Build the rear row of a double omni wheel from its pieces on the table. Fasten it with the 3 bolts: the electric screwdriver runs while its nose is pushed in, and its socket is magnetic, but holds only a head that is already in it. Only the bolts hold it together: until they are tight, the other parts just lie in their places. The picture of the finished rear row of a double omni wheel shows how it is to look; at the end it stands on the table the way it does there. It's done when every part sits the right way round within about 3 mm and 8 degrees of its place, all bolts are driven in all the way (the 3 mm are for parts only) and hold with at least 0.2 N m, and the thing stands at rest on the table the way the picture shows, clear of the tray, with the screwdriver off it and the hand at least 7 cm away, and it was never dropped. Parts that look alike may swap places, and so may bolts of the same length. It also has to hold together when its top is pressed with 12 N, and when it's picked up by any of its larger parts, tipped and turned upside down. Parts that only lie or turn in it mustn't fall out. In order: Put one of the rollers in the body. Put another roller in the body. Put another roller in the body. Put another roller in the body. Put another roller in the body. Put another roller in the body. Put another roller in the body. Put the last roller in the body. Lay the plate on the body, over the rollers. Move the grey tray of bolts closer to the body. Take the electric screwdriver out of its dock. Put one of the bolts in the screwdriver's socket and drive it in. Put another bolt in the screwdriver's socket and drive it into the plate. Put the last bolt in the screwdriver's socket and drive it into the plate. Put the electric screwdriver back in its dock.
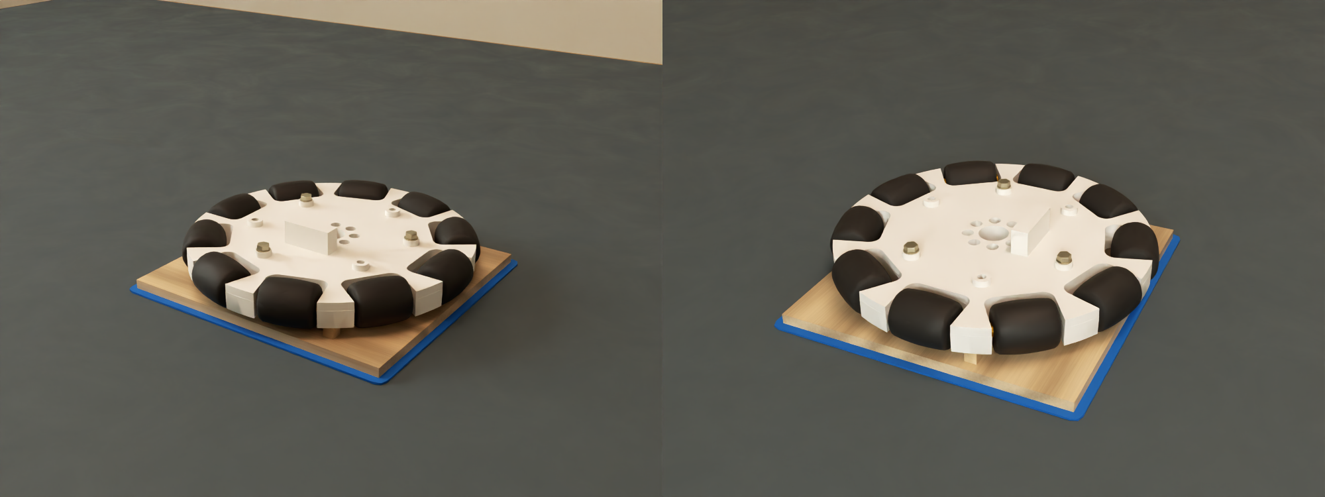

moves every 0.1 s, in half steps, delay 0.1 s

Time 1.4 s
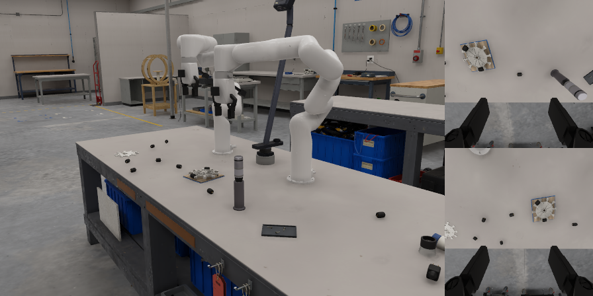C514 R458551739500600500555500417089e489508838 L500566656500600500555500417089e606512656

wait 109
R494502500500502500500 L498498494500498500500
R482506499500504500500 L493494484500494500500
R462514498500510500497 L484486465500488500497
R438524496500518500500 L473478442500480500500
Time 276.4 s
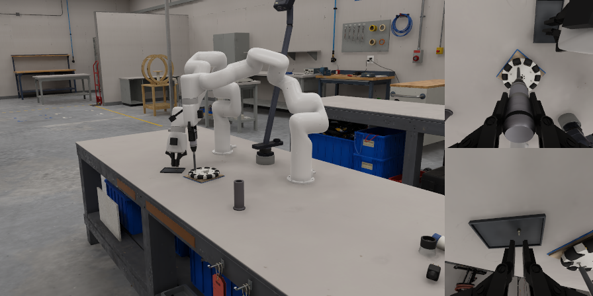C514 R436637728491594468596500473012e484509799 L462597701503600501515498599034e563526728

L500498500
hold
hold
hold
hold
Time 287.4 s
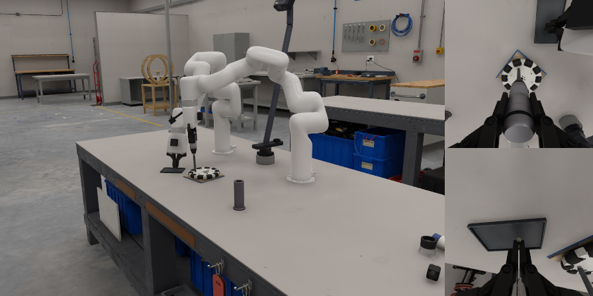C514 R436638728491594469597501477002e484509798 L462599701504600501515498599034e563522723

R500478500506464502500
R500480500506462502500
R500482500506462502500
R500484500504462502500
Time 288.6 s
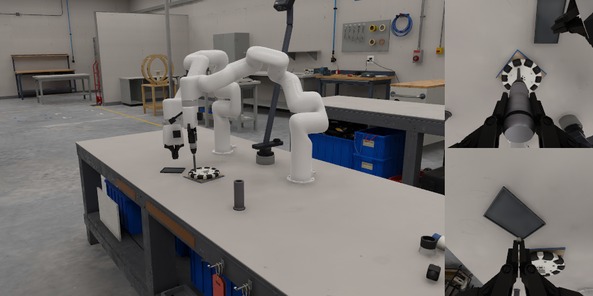C514 R436627728508597478582506557002e486507806 L462599701504600501515498599034e563522723

R494490498500462500500
R494490498500462498500
R494490498498462498500
R492494496496462500500
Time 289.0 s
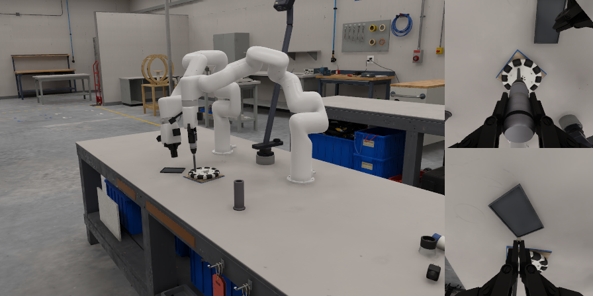C514 R435624728514597481562506578002e484507805 L462599701504600501515498599034e563522723

R492496496496462498500
R492496496498462498500
R490496495496462498500
R490500495496462498500
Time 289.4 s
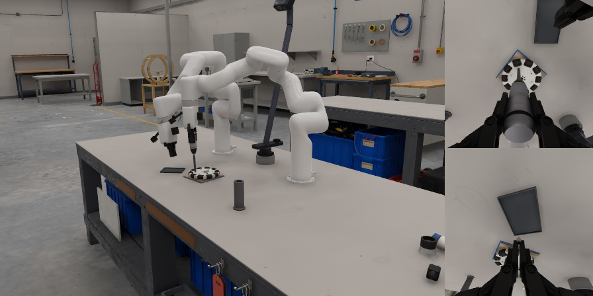C514 R433623727520597484538508592002e482508802 L462599701504600501515498599034e563522723

R490500497494464498500
R490500495494464498500
R490500495494464496500
R490502493494462496500
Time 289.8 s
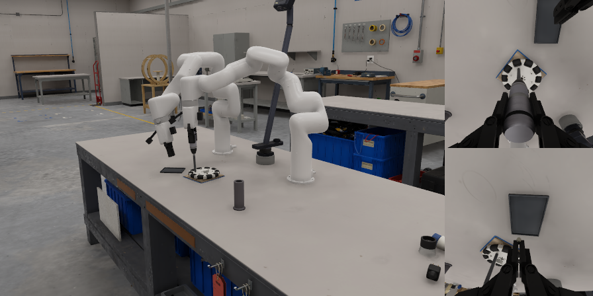C514 R431623727526596487511511599002e479509799 L462599701504600501515498599034e563522723

R490502493492462496500
R490502493492464496500
R486502495490464495500
R488502493490462493500
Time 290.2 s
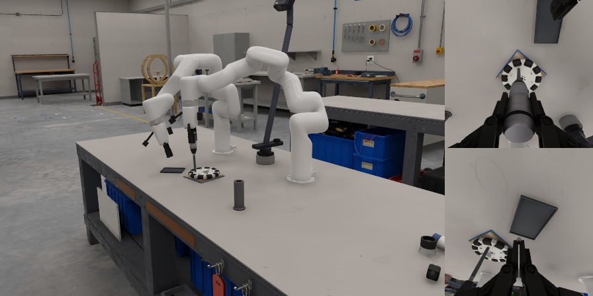C514 R429623726532594490487515598002e475512796 L462599701504600501515498599034e563522723

R488504493490464493500
R486504493490464495500
R486506493488464495500
R486506493488464493500
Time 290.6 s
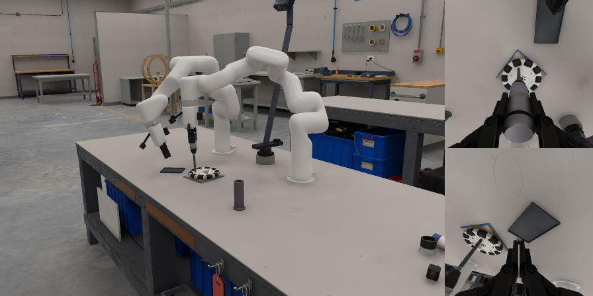C514 R426624724538592493458524588002e470515792 L462599701504600501515498599034e563522723

R486504493488464491500
R488504493488466493500
R490506493486466493500
R492508494486466491500
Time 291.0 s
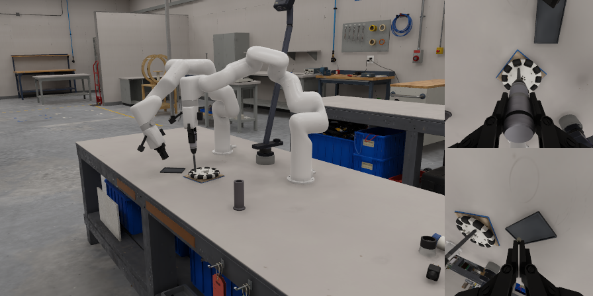C514 R423625723544590496438534571002e464519790 L462599701504600501515498599034e563522723

R490506495486466491500
R492506496484466491500
R492508498484466491500
R494508498484466491500
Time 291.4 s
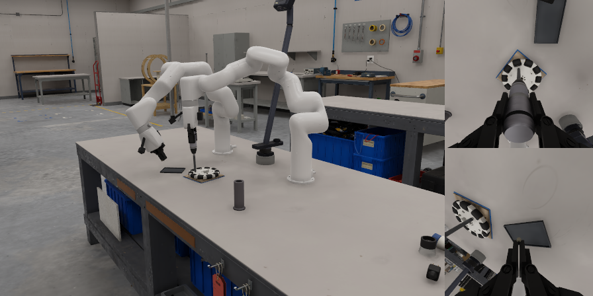C514 R422626721550587499425544548002e459523787 L462599701504600501515498599034e563522723

R496506496484468491500
R496506498482468491500
R498508500483468489500
R498506498483468489500
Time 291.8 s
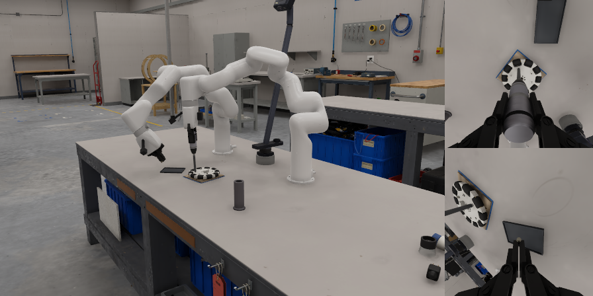C514 R421628721556583502419554523002e454527786 L462599701504600501515498599034e563522723

R500506498483468489500
R500506500481468489500
R500506500481470489500
R502506498481470489500
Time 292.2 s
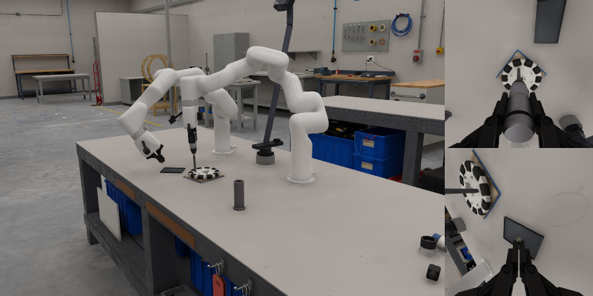C514 R420629721561579505421561495002e449532785 L462599701504600501515498599034e563522723

R502506500481470489500
R504506500481470489500
R504506500479470489500
R502504500479472487500
